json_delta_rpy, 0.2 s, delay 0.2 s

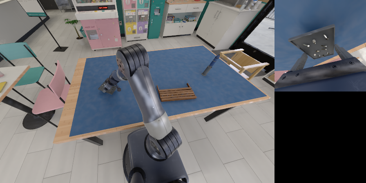R 576 292 58, 34 48 -81, -82 57 0, 96. Base. Camera 14 139 687, 59 -12 -80, -20 -98 0

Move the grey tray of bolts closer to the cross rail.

{"arm": {"position": {"x": -31.3, "y": -30.0, "z": 0.1}, "grip": 0.78}}
